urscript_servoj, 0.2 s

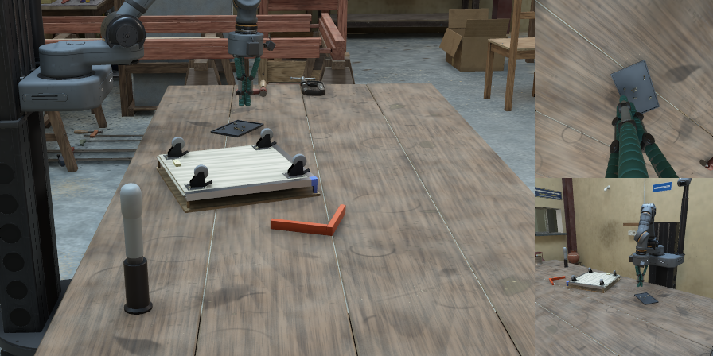R joints -8 -11 30 109 -16 51 108, 537 130 95, -5 -4 -100, -98 19 4, 7. Torso joints 694. Base. Camera 570 -2143 649, 1 94 -33, 100 -2 -1
servoj([-0.1466, -0.1995, 0.5286, 1.8971, -0.2767, 0.8933, 1.8896])
rq_move(241)
set_torso([0.694])
set_base([0.000, 0.000, 0.0000])

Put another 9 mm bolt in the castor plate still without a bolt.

servoj([-0.1542, -0.1997, 0.5857, 1.9566, -0.2564, 0.7635, 1.9441])
rq_move(238)
